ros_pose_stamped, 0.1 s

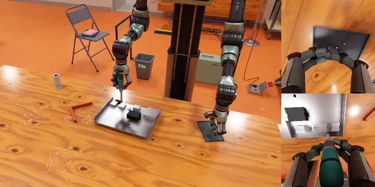R 337 -266 135, 0 -2 -100, -5 -100 2, 19, tips 0 -18 145, 12 19 146, -12 16 146. L 408 269 27, 0 1 -100, -88 -47 0, 7, tips 0 13 129, 12 -11 130, -12 -11 131. Base. Camera 1317 167 827, -78 -26 -57, -32 95 2
right_pose: {position: {x: 0.3373, y: -0.2662, z: 0.1346}, orientation: {x: 1.000, y: -0.024, z: 0.000, w: 0.011}}
right_gripper: {position: 0.0186}
right_thumb: {thumb_x: 0.0000, thumb_y: -0.0179, thumb_z: 0.1448}
right_index: {index_x: 0.0115, index_y: 0.0195, index_z: 0.1460}
right_middle: {middle_x: -0.0115, middle_y: 0.0162, middle_z: 0.1457}
left_pose: {position: {x: 0.4075, y: 0.2693, z: 0.0274}, orientation: {x: -0.859, y: 0.513, z: 0.003, w: 0.002}}
left_gripper: {position: 0.0069}
left_thumb: {thumb_x: 0.0000, thumb_y: 0.0126, thumb_z: 0.1294}
left_index: {index_x: 0.0115, index_y: -0.0115, index_z: 0.1304}
left_middle: {middle_x: -0.0115, middle_y: -0.0112, middle_z: 0.1307}
base: {forward: 0.0000, left: 0.0000, turn_left: 0.000}

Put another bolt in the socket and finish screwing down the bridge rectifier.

right_pose: {position: {x: 0.3373, y: -0.2666, z: 0.1328}, orientation: {x: 1.000, y: -0.024, z: 0.000, w: 0.011}}
right_gripper: {position: 0.0039}
right_thumb: {thumb_x: 0.0000, thumb_y: 0.0061, thumb_z: 0.1338}
right_index: {index_x: 0.0115, index_y: -0.0052, index_z: 0.1342}
right_middle: {middle_x: -0.0115, middle_y: -0.0002, middle_z: 0.1393}
left_pose: {position: {x: 0.4074, y: 0.2694, z: 0.0272}, orientation: {x: -0.859, y: 0.513, z: 0.003, w: 0.002}}
left_gripper: {position: 0.0071}
left_thumb: {thumb_x: 0.0000, thumb_y: 0.0128, thumb_z: 0.1294}
left_index: {index_x: 0.0115, index_y: -0.0116, index_z: 0.1303}
left_middle: {middle_x: -0.0115, middle_y: -0.0114, middle_z: 0.1306}
